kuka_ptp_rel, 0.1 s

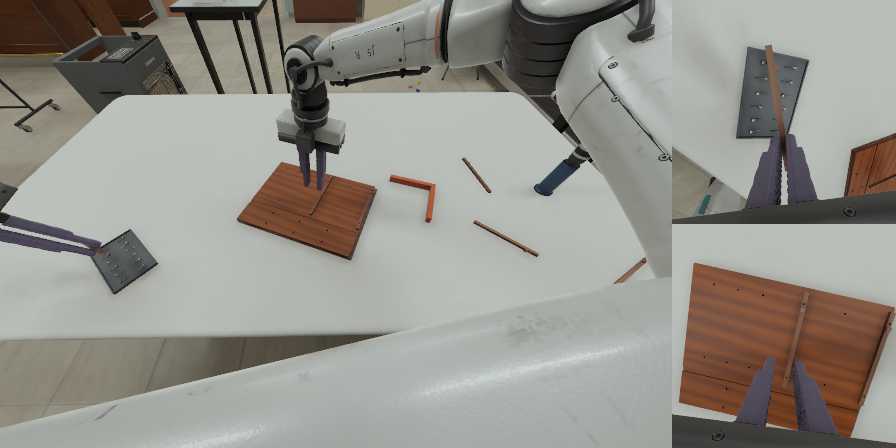R joints 107 7 -122 67 -60 68 78, 553 -45 84, 2 5 -100, -48 -88 -5, 24. L joints 88 77 -92 81 117 -81 -122, 455 421 96, 6 -45 -89, 83 -48 29, 7. Torso joints 289. Base. Head -12 55. Camera 140 -15 487, 56 -12 -82, -21 -98 0

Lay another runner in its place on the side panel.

R: PTP_REL {A1 0.64, A2 0.54, A3 0.99, A4 1.64, A5 -0.19, A6 -0.84, A7 -1.39}
R: GRIP(25.5)
L: PTP_REL {A1 -1.38, A2 -0.16, A3 0.99, A4 2.19, A5 2.27, A6 2.00, A7 -1.66}
L: GRIP(0.0)
